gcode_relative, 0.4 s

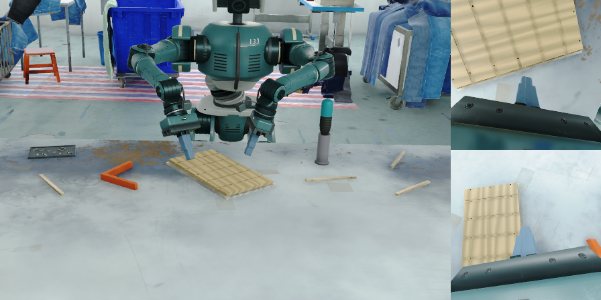R 712 -165 82, 45 32 -84, 65 -76 6, 0. L 594 18 54, 3 -32 -95, -100 -9 0, 0. Base. Camera 2323 -132 705, -94 4 -35, 3 100 3

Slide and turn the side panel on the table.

T1 G91 G1 X12.2 Y2.0 Z-22.3 A2.8 B0.8 C-4.2 S0.0
T2 G91 G1 X0.0 Y0.0 Z0.0 A0.0 B0.0 C0.0 S0.5
